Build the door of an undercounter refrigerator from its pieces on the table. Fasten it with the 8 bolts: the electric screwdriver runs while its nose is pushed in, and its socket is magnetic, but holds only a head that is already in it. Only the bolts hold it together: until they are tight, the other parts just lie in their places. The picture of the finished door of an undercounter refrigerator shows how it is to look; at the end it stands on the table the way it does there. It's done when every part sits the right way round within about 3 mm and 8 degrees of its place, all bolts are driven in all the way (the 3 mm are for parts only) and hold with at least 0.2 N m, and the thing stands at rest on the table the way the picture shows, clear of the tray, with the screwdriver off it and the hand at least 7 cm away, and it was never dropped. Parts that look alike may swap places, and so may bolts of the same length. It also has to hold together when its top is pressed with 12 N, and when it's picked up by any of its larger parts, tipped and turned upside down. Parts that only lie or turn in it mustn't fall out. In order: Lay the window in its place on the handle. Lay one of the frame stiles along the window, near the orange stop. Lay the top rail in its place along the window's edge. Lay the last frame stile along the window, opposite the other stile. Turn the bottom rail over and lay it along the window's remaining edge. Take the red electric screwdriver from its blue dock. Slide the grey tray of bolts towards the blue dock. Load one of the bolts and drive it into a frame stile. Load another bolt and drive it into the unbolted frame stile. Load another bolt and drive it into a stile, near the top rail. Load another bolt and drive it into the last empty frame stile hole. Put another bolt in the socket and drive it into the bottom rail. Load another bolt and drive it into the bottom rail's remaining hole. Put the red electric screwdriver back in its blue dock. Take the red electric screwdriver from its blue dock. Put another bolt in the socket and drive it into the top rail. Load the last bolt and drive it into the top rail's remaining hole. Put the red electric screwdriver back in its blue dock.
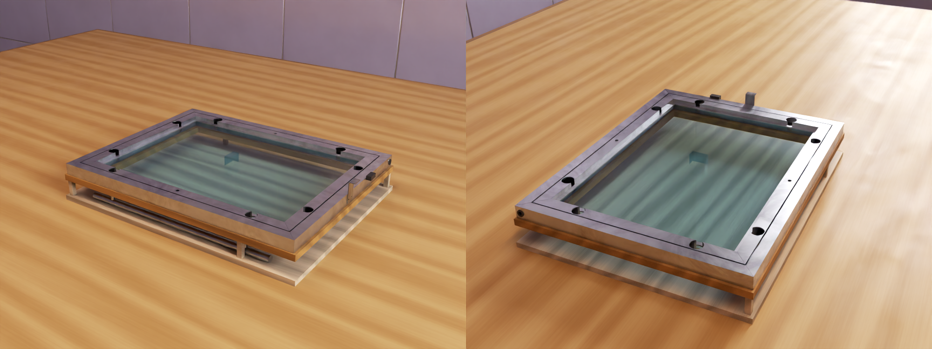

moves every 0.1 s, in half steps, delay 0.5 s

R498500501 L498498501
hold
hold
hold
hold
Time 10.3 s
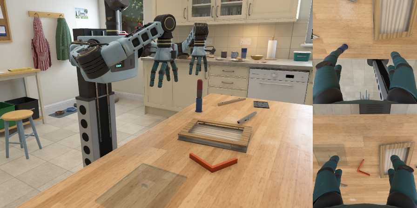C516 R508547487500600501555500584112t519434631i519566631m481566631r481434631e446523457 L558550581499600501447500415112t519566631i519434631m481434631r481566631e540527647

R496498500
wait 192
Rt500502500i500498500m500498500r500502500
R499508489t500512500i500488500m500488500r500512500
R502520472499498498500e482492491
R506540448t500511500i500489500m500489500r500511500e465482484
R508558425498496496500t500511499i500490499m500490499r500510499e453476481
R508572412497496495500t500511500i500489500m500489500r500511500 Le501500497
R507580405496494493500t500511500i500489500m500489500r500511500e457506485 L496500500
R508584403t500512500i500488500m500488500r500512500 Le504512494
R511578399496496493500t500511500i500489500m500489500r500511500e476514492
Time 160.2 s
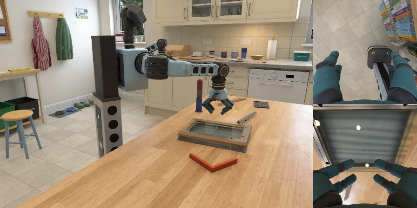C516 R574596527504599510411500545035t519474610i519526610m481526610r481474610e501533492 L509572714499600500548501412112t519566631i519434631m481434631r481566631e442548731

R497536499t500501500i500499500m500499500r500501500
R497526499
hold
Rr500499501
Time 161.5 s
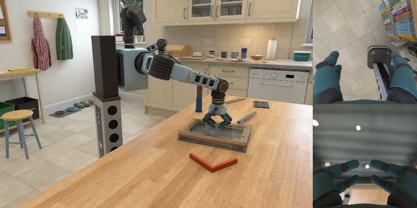C516 R575613527504599509411500545019t519483609i519517609m481518609r481482609e505533492 L509572714499600500548501412112t519566631i519434631m481434631r481566631e442548731

R496500497i500501500m500495500r500505500
Rm500495500r500505500
R497500495t500503498i500497498m500498498r500502498
R496500493t500506497i500492496m500495495r500506495
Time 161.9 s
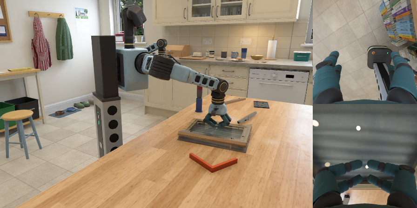C516 R575613526504599509411500545006t519489608i519511608m481512609r481488609e505533492 L509572714499600500548501412112t519566631i519434631m481434631r481566631e442548731

Rt500508495i500488492m500491491r500509491
R496498493i500488491m500490491r500510491
R496498493t500507495i500489492m500491493r500509493
Rt500507496m500492494r500508494
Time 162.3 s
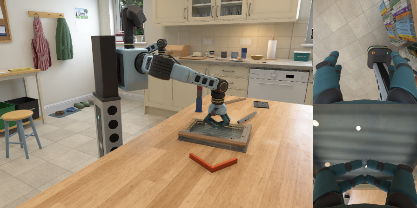C516 R575613526504599509411500545006t519488609i519511609m481507609r481493609e505533492 L509572714499600500548500412112t519566631i519434631m481434631r481566631e442548731

R498498496
R501500497
R502500499
R504500500
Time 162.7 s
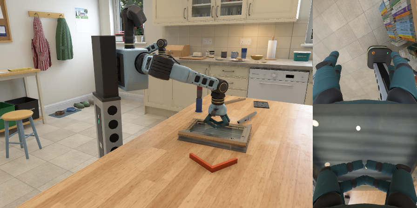C516 R574614526504599509411500545000t519492607i519507607m481504606r481496606e504533492 L509572714499600500548501412112t519566631i519434631m481434631r481566631e442548731

hold
R506500499
Ri500488492m500492495r500509494
hold
Rt500506496i500488491m500491494r500509493
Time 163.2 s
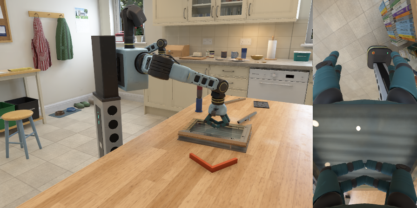C516 R574613525504599509411500545000t519493607i519507608m481503606r481496606e504533492 L509572714499600500548500412112t519566631i519434631m481434631r481566631e442548731

R502504499
hold
hold
hold
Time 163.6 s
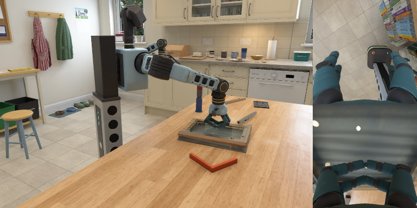C516 R575613525504599509411500545000t519493607i519508608m481504606r481496607e505533492 L509572714499600500548500412112t519566631i519434631m481434631r481566631e442548731

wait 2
Rt500508495i500485488m500489491r500512490
R496504502t500511491i500480481m500484484r500516483
R495504504t500509493i500485487m500488489r500513488e497508499
Rt500503498i500495497m500496497r500504497
Rt500499500i500502500m500502500r500498500
Rt500496500i500504500m500504500r500496500
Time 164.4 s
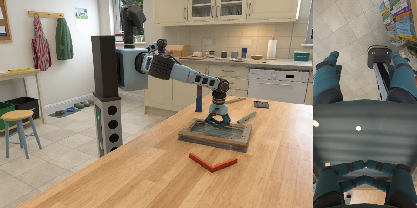C516 R575613525504600509411500545000t519493607i519508609m481503607r481496607e505533492 L509572714499600500548500412112t519566631i519434631m481434631r481566631e442548731

Rt500494500i500506500m500507500r500493500
Rt500484501i500517500m500517501r500484500
Rt500486502i500518501m500516502r500485501
Rt500491502i500518501r500488501
Ri500513500
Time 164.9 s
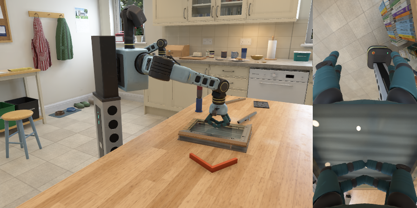C516 R575613525504600509411500545000t519493607i519508608m481504607r481495608e505534492 L509572714499600500548501412112t519566631i519434631m481434631r481566631e442548731

Rt500499501
R497498499i500509500
R497494499i500503501
R497484499t500496502i500502502m500503501r500497501
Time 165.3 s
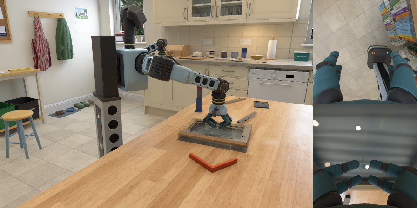C516 R575613525504599509411500545024t519480608i519520608m481517608r481483608e505534492 L509572714499600500548501412112t519566631i519434631m481434631r481566631e442548731

R498466501t500497501i500501501
R498450501t500496503i500503503m500505503r500496503
R497436499t500498502
R496430497t500498502m500503503r500497503
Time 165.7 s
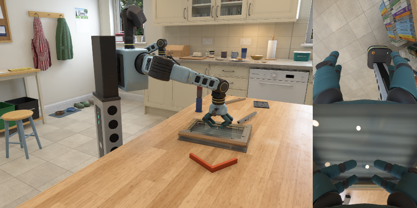C516 R575613525504599509411500545031t519477609i519524608m481522609r481477609e505534492 L509572714499600500548501412112t519566631i519434631m481434631r481566631e442548731

R498436496r500498501
R498448496i500501501m500501501
R498468496
hold
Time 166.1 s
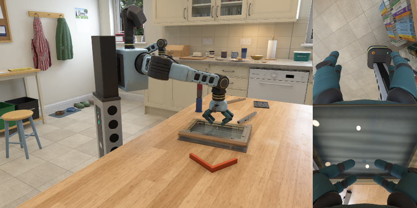C516 R575607525504599509411500545037t519473611i519526610m481526610r481474610e503533492 L509572714499600500548501412112t519566631i519434631m481434631r481566631e442548731

hold
hold
hold
hold
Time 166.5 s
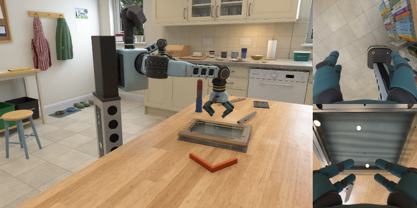C516 R575597525505599509411500545039t519472612i519528612m481528612r481472612e501532492 L509572714499600500548501412112t519566631i519434631m481434631r481566631e442548731

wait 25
R498498501
R502498513500504500500
R507498528502506504500
R519500553504514507500
R533502577505522511500
R543504597506530513500
R546504609509532513500
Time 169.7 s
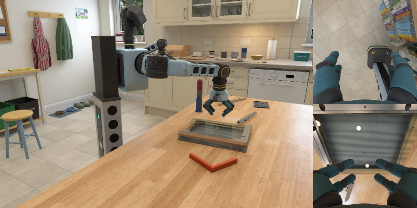C516 R575596525504599509411500545040t519472612i519528612m481528612r481472612e500532492 L509572714499600500548501412112t519566631i519434631m481434631r481566631e442548731

R545506614509534513500
R546506616509534513500
R546506618509536513500
R549506618510536515500
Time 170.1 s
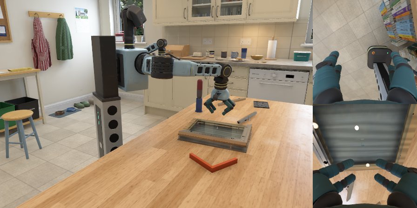C516 R578596532501599511414496551040t519472612i519528612m481528612r481472612e508533493 L509572714499600500548501412112t519566631i519434631m481434631r481566631e442548731

R547506619510534515500e590518570
R549506618509534513500
R547506615509534513500
R542506609508532512500
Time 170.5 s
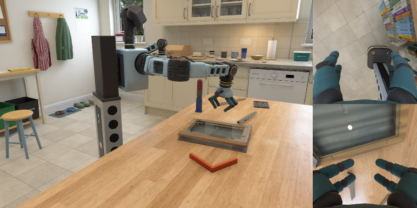C516 R586597551495599515427486567040t519472612i519528612m481528612r481472612e525537499 L509572714499600500548501412112t519566631i519434631m481434631r481566631e442548731

R533504591507528510500
R526502567505520506500
R517500539504514503500
R509500518
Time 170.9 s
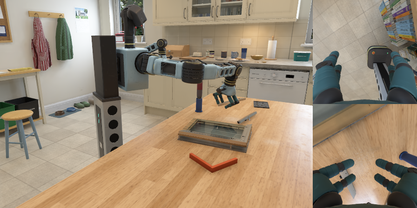C516 R595599572489597522444476579040t519472612i519528612m481528612r481472612e541541511 L509572714499600500548501412112t519566631i519434631m481434631r481566631e442547731

hold
hold
hold
R497498499
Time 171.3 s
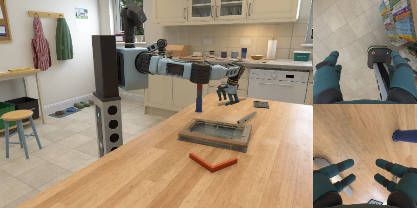C516 R601600588486595528460469586040t519472612i519528612m481528612r481472612e550544523 L509572714499600500548501412112t519566631i519434631m481434631r481566631e441547731

hold
B506503504
B517508511
B529514519
B539520526
B546524531
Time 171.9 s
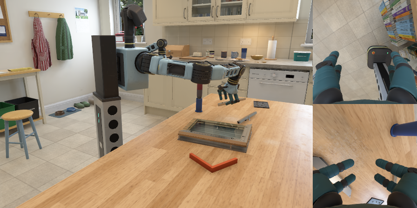C516 R602600591487595529463468587040t519472612i519528612m481528612r481472612e551544524 L509572714499600500548501412112t519566631i519434631m481434631r481566631e441547731

B549525532
B548524531
B542521528
B533516523
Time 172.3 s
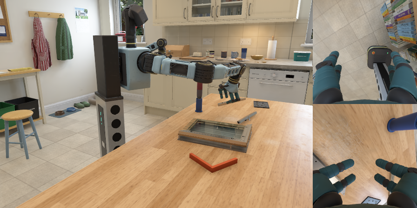C516 R606600600486595529461468586040t519472612i519528612m481528612r481472612e558544533 L509571720499600500551501414112t519566631i519434631m481434631r481566631e442547737

B522511515
hold
hold
hold
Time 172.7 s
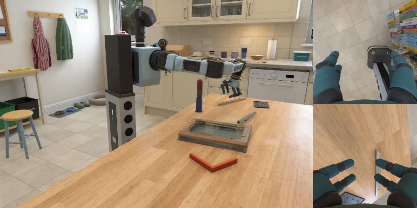C516 R619600635483595527453468582040t519472612i519528612m481528612r481472612e576544562 L511572746499600500558500419112t519566631i519434631m481434631r481566631e442547754

hold
hold
hold
hold
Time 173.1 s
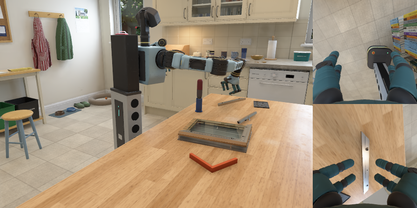C516 R623600653482595526449469580040t519472612i519528612m481528612r481472612e584544577 L510572758499600499562500422112t519566631i519434631m481434631r481566631e441547763

hold
hold
hold
hold
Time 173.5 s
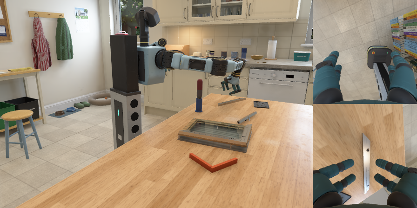C516 R623600651482595526449468580040t519472612i519528612m481528612r481472612e584544577 L510572757499600500562501422112t519566631i519434631m481434631r481566631e441547763

hold
hold
hold
hold
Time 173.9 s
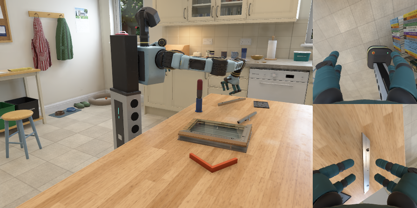C516 R623600651482595526449468580040t519472612i519528612m481528612r481472612e584544577 L510572757499600500562501422112t519566631i519434631m481434631r481566631e441547763

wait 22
Rt500501499i500499499m500499499r500501499
R504510509t500502497i500497497m500498497r500503497
R516524523
R530544543t500501500i500499500m500499500r500501500
R542558559t500505497i500492496m500492496r500508496
R545568565502498499500t500510494i500485491m500484491r500515491
R545570565t500513492i500481488m500481488r500518488
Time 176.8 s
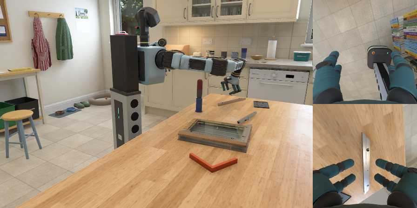C516 R623600651482595526449468580040t519472612i519528612m481528612r481472612e584544577 L510572757499600500562501422112t519566631i519434631m481434631r481566631e441547763

R534564550t500497502i500505502m500505502r500495502
R518554536
R504544522i500513507
R496534515
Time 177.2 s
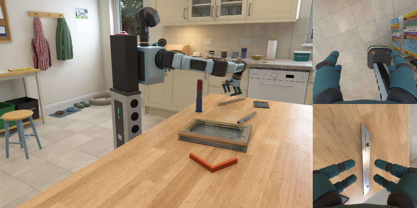C516 R628606657481595526449468580034t519475610i519525610m481525610r481475610e586547586 L510572757499600500562501422112t519566631i519434631m481434631r481566631e441547763

R495524509
Rm500501500
R498504501
Rt500499500
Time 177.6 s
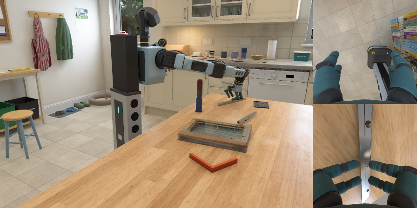C516 R634617667480594527448467579023t519479608i519518607m481518607r481482606e587552602 L510572757499600500562501422112t519566631i519434631m481434631r481566631e441547763

hold
hold
hold
R497502499500500500500t500498501r500499501
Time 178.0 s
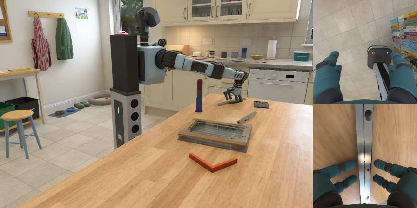C516 R634622669481595527448467579032t519476609i519524609m481525610r481476609e587554605 L510572757499600500562501422112t519566631i519434631m481434631r481566631e441547763

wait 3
Rr500498501
hold
Rt500498502
Rr500498502
Rt500504501i500495500m500495500r500505501
Rt500505500r500505500
R498504501t500505500i500495500m500490500r500508500
Rt500505500i500495500m500495500
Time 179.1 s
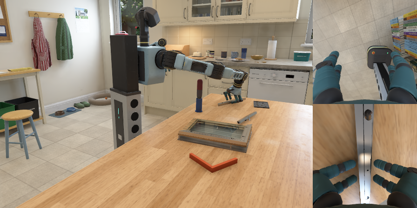C516 R634622669482595526448468579032t519476609i519524609m481525609r481476609e587554605 L510572757499600500562500422112t519566631i519434631m481434631r481566631e441547763

R496500502t500505500i500495500m500495500r500505500
R496500500t500501500i500499499m500499499r500501499
Rt500502498i500496497m500494496r500505497
hold
Rm500495497
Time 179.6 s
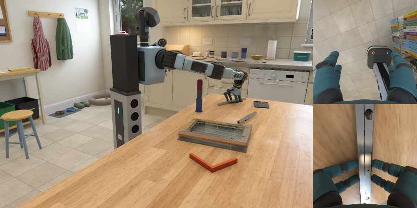C516 R634623669482595526448468579023t519481609i519520609m481519610r481481609e587554605 L510572757499600500562501422112t519566631i519434631m481434631r481566631e441547763

Rr500504498
Rt500502499i500498500m500496499r500504498
Ri500497500r500505498
Ri500497499m500495498r500506497
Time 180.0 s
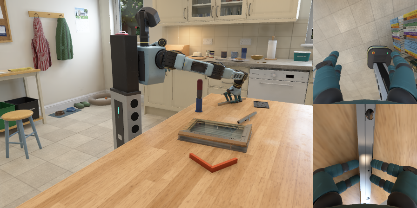C516 R634623669482595527448468579019t519482609i519518609m481517609r481482609e587554605 L510572757499600500562501422112t519566631i519434631m481434631r481566631e441547763

Rt500503499i500496499
Rt500503498i500495498m500494497r500507496
Rt500504498m500493497
Ri500494497m500492496r500508495
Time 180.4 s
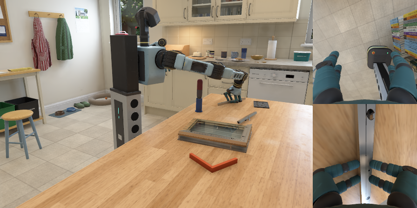C516 R634623669482595527448468579016t519483608i519516607m481515608r481484608e587554605 L510572757499600500562501422112t519566631i519434631m481434631r481566631e441547763

Rt500504498i500493497r500509495
Ri500493496m500491495
Rt500505497i500492495r500510494
Rm500490494
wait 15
Rr500510493
hold
hold
hold
hold
hold
R497500499
R497494499
R497482499
R499462498
R498444496
R497432495
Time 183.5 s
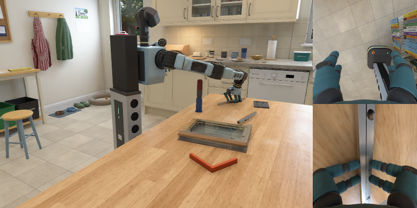C516 R634622669482595527448468579015t519484607i519516608m481515608r481484608e587554605 L510572757499600500562500422112t519566631i519434631m481434631r481566631e441547763

R493428490500496500500
R489432478500488500500
R485442461501482502500
R480460445501474502500t500504498
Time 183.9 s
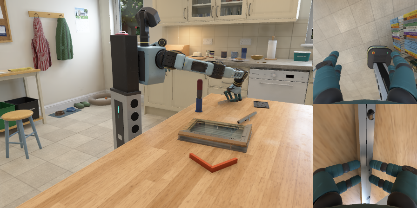C516 R634619670482595527448468579015t519484607i519516608m481516609r481484608e587553604 L510572757499600500562501422112t519566631i519434631m481434631r481566631e441547763

R476474434501468502500
R476484427501466502500
R476488425499466503500
R477490426499466503500i500492495r500509494
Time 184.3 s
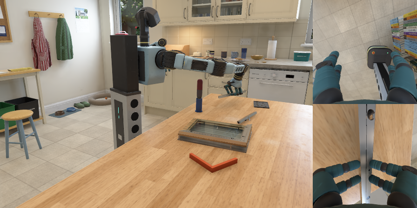C516 R633607667481595526445468577015t519485607i519516608m481516609r481484608e588548600 L510572757499600500562500422112t519566631i519434631m481434631r481566631e441547763

R476492427499464503500
R476492427499464503500r500509495
R476492427501464502500m500490493
R476494427501466502500
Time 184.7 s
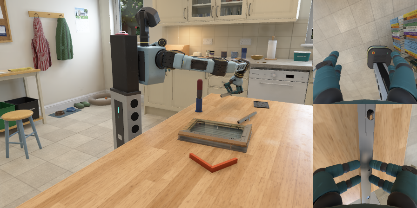C516 R630603656477595523433467566015t519485607i519516608m481515609r481485607e587546590 L510572757499600500562500422112t519566631i519434631m481434631r481566631e441547763

R476496427499466503500
R476498429499466503500
R476496429499466503500m500489492
R478494428499466503500
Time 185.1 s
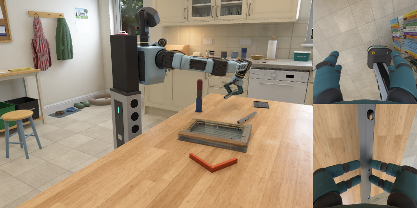C516 R626601644472594517421467551015t519485607i519516608m481515609r481485607e585545582 L510572757499600500562500422112t519566631i519434631m481434631r481566631e441547763

R476494429499466503500
R476494429499466503500r500508495
R475496430498466501500
R475496430498466501500
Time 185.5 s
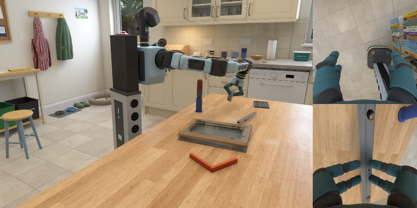C516 R622601632469594512412466534015t519485607i519516608m481516609r481485607e582544574 L510572757499600500562501422112t519566631i519434631m481434631r481566631e441547763

R473496431498466501500
R472496429499466503500r500508496
R474498428499466503500
R475500426499466503500
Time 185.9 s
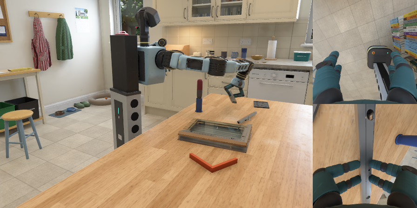C516 R618600620466594505407466516015t519485607i519516608m481515609r481485607e579542567 L510572757499600500562501422112t519566631i519434631m481434631r481566631e441547763

R475502426499466503500
R475502426498466501500
R473500426498466501500
R472500429498466501500
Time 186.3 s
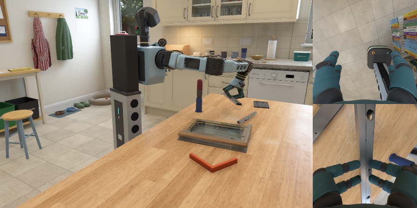C516 R614600607465594498406465497015t519485607i519516608m481515609r481485607e574541560 L510572757499600500562501422112t519566631i519434631m481434631r481566631e441547763

R472500429499466503500
R475500430498466501500t500503499m500489491
R475500430500466500500i500491494
R475502430500466500500e460490473
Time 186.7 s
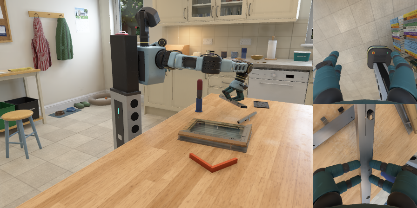C516 R610600594466594490409465478015t519485607i519516608m481515609r481485607e568538553 L510572757499600500562501422112t519566631i519434631m481434631r481566631e441547763

R475504430498466501500i500492494
R473504431498466501500
R472504429498466501500
R474504428498466501500
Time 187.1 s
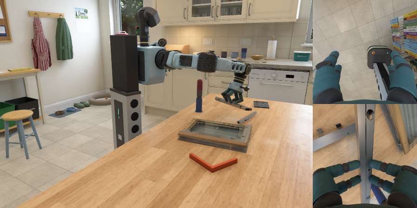C516 R605601582468593483416464460015t519485607i519516608m481515609r481485607e562535548 L510572757499600500562501422112t519566631i519434631m481434631r481566631e441547763

R475504430498466501500
R476504429498468501500e455486482
R476506429498468501500
R474508428498468501500
